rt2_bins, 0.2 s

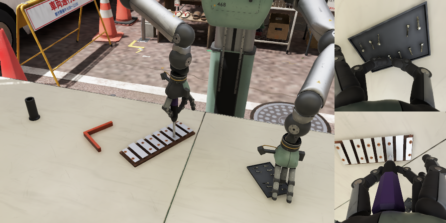R 531 -143 142, -7 -8 -99, -84 54 2, 21, tips 0 -21 144, 23 77 145, 0 18 145, -23 78 145. L 639 261 9, 3 -6 -100, -99 -10 -2, 5, tips 0 12 129, 23 -103 129, 0 -11 131, -23 -103 129. Base. Camera 1496 111 808, -80 -24 -56, -29 96 1

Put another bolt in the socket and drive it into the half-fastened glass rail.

0 127 128 128 128 128 128 242 128 128 128 128 128 128 128 128 128 128 128 128 127 128 124 128 128 128 243 128 128 128 128 128 128 128 128 128 128 128 128 128 128 128
